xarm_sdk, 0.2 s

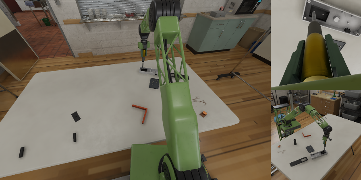R 990 144 196, -12 -4 -99, 37 -93 -1, 35. Base. Head 2 48. Camera 19 197 747, 67 2 -74, 3 -100 0
arm.set_servo_cartesian([990.0, 143.7, 196.5, -179.6, 7.5, 21.6])
arm.set_gripper_position(282)
base.move(0.0, 0.0, 0.0)
head.move(1.9, 47.9)

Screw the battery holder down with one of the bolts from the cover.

arm.set_servo_cartesian([986.7, 141.9, 182.5, -179.6, 7.6, 21.6])
arm.set_gripper_position(9)
base.move(-0.1, 0.0, 0.0)
